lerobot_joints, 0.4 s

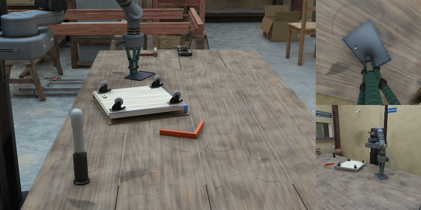R joints -48 2 70 70 -11 47 -38, 477 450 23, -2 1 -100, 94 -33 -2, 9. Torso joints 790. Base. Camera 611 -1843 649, -1 94 -33, 100 0 -1
{"j1.pos": -48.4, "j2.pos": 2.1, "j3.pos": 69.7, "j4.pos": 70.2, "j5.pos": -11.0, "j6.pos": 46.6, "j7.pos": -38.0, "grip.pos": 7, "t1.pos": 790.2, "forward.pos": 0.0, "left.pos": 0.0, "turn_left.pos": 0.0}

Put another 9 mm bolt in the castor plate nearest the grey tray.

{"j1.pos": -48.0, "j2.pos": 1.5, "j3.pos": 63.3, "j4.pos": 72.9, "j5.pos": -12.4, "j6.pos": 51.1, "j7.pos": -38.9, "grip.pos": 6, "t1.pos": 790.2, "forward.pos": 0.0, "left.pos": 0.0, "turn_left.pos": 0.0}
